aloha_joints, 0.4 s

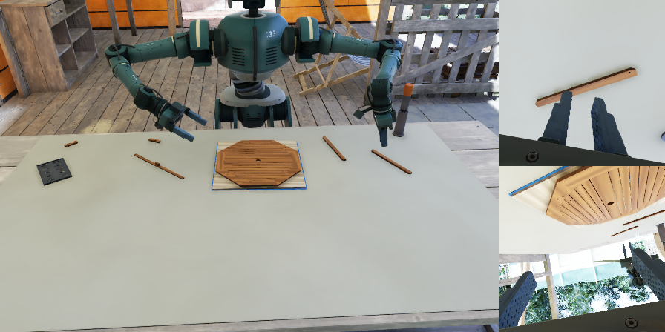R joints 60 82 -75 113 -39 41 -76, 424 -220 165, 27 84 -47, -95 30 -1, 110. L joints 72 75 -80 103 -108 88 -71, 424 449 93, 3 21 -98, -99 16 0, 24. Torso joints 341. Base. Camera 1610 -85 793, -83 3 -55, 5 100 -1
[1.257, 1.314, -1.392, 1.793, -1.885, 1.541, -1.236, 0.21, 1.046, 1.423, -1.309, 1.970, -0.679, 0.712, -1.318, 1.00, 0.341, 0.000, 0.000, 0.000]

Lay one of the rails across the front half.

[1.246, 1.319, -1.411, 1.804, -1.982, 1.540, -1.251, 0.21, 1.046, 1.423, -1.309, 1.970, -0.679, 0.712, -1.318, 1.00, 0.341, 0.000, 0.000, 0.000]
